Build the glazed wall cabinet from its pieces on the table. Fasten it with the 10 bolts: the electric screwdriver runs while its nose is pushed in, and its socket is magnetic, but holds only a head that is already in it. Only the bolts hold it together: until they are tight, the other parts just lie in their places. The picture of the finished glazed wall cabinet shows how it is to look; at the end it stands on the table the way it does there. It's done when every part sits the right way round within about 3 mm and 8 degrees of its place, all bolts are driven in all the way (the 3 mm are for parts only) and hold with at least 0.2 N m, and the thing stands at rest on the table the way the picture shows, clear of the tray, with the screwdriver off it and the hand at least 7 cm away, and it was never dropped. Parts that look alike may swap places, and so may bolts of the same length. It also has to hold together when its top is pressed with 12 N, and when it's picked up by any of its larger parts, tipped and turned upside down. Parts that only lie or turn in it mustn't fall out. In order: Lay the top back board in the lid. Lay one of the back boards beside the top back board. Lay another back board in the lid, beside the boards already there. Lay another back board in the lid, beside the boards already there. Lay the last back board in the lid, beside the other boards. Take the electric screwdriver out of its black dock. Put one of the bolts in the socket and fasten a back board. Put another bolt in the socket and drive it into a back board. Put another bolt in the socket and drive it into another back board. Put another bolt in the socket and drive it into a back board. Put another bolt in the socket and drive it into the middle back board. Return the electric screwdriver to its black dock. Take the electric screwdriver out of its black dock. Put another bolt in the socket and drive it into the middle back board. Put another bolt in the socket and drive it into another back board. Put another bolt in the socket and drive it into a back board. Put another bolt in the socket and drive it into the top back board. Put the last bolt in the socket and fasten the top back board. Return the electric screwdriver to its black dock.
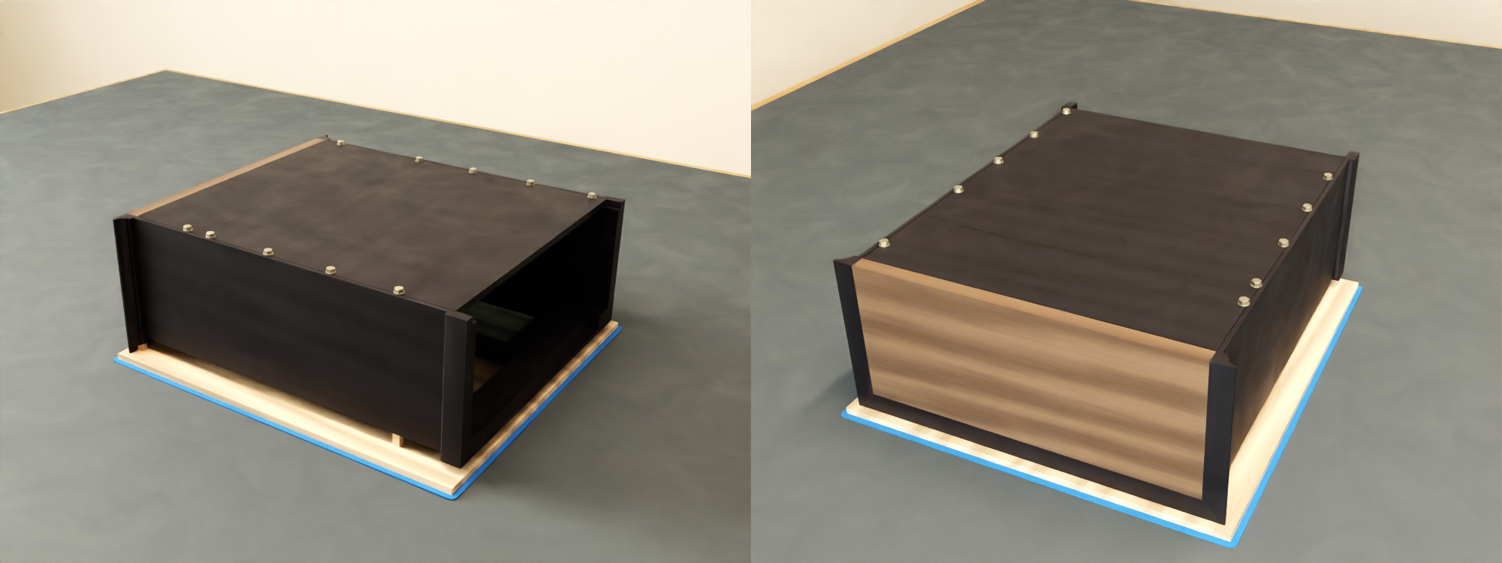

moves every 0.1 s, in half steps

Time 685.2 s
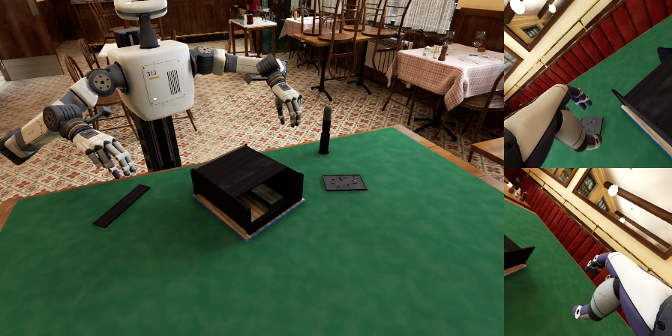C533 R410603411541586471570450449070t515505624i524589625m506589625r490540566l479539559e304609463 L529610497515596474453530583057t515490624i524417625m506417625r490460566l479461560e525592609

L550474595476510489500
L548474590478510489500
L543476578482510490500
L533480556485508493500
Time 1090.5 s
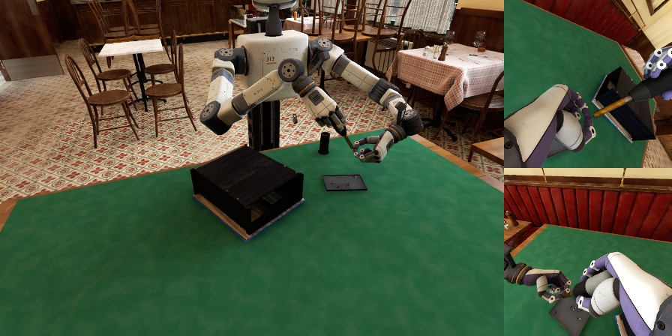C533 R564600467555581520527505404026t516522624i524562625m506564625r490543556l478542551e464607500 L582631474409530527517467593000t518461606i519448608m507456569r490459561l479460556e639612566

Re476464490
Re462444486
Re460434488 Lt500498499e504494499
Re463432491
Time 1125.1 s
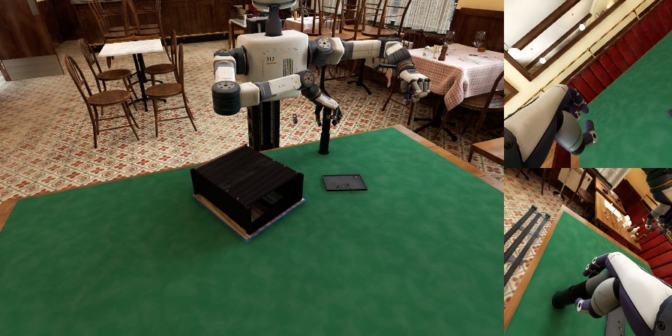C533 R574633537506600498600494504045t515517624i524577626m507576625r490540566l479539559e474586495 L640603504502586450497550586006t518468606i518438608m507456574r490460566l479460559e660580629

R500504500
R500506500
R500508500
R500500500
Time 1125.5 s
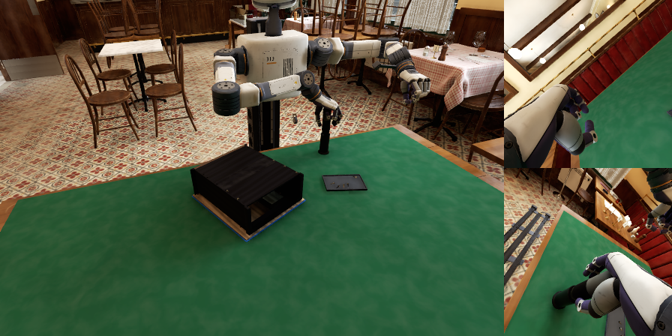C533 R574633537506600498600494504045t515517624i524577626m507576625r490540566l479539559e474587495 L640603504502586450497550586006t518468606i518438608m507456574r490460566l479460559e660580629

hold
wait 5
Rr500501501
hold
Rt500503500i500496500m500496500
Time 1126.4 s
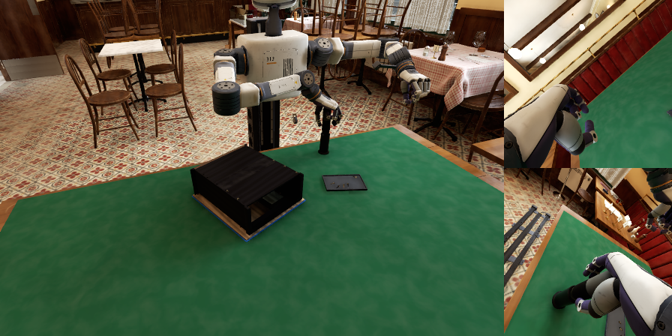C533 R574633537506600498600494504045t515517624i524577626m507576625r490540566l479539559e475587495 L640603504502586450497550586006t518468606i518438608m507456574r490460566l479460559e660580629

Rt500505499i500496499m500497499r500500499
Rt500513498i500492499m500494499r500500497l500501498
Rt501521495i499489497m499491497l500500497
Rt501519496i499492498r500500497l501500497
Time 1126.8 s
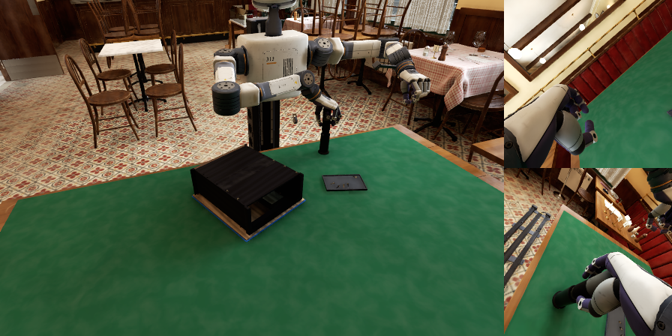C533 R573633537506600498600494504032t515522624i523568624m506570624r490541564l479539558e474587495 L640603504502586450497550586006t518468606i518438608m507456574r490460566l479460559e660580629

Rt500498501i500505501m500503501r500500502l500500502
R504502499t499497501i501508502m501506502l500500502
Rt499497501i501508502m501507503r500500503l500500503
R502502501i500502500m500502501l500500501
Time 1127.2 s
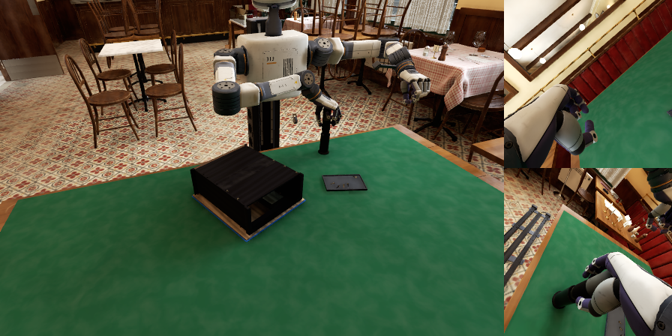C533 R574633537506600498600494504039t515520625i524573625m507573625r490540566l479539559e475587495 L640603504502586450497550586006t518468606i518438608m507456574r490460566l479460559e660580629

R500500500
Ri500499500
Rt500501499
Rr500499501
Rt500502500
Rt500502500
hold
Rr500500499e498554508
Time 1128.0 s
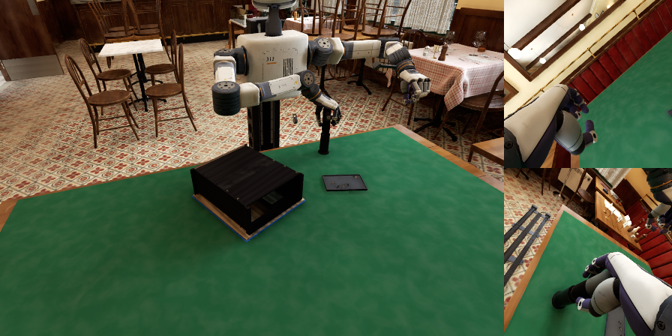C533 R574633537506600498600494504039t515520625i524573626m506573626r490540567l479539560e475587495 L640603504502586450497550586006t518468606i518438608m507456574r490460566l479460559e660580629

Rt500502500
Rr500501499
Ri500494500m500495500
Rt500501500m500494500
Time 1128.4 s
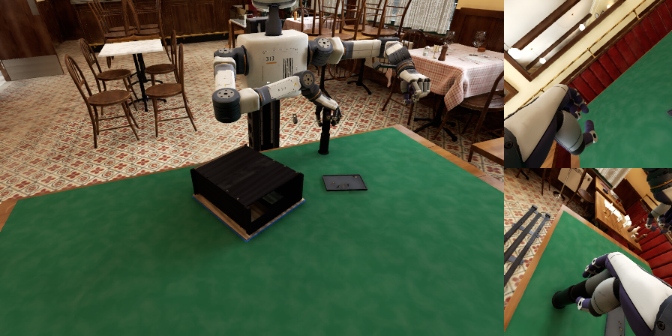C533 R574633537506600498600494504037t515520625i524571626m506572626r490540566l479539559e474593496 L640603504502586450497550586006t518468606i518438608m507456574r490460566l479460559e660580629

Ri500494500m500494500
R500500500i500494500m500494500
Ri500494500m500494500
Ri500494500m500494500
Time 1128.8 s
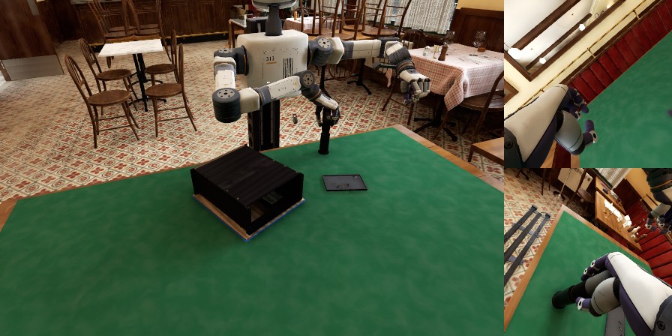C533 R574633537506600498600494504030t515520625i524563626m506565626r490540566l479539560e474593496 L640603504502586450497550586006t518468606i518438608m507456574r490460566l479460559e660580629

Rt500503499i500498499m500498499
Rt501513497i499496498m500495497r500500499l500500499
Rt502522495i498492497m500492496r500500497l500500497
Rt502528493i498488496m499488495l501500497
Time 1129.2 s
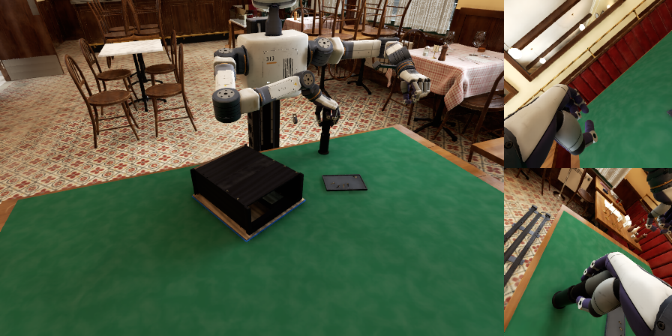C533 R574633537506600499600494504027t515521624i523562625m507564625r490540565l479539558e474593496 L640603504502586450497550586006t518468606i518438608m507456574r490460566l479460559e660580629

Rt502526493r500500497
Rt502526493m499488495r500500497l501501497
hold
Rr500500497
Rr500500497l500500498
Rl500500498
Rr500501497l500500498
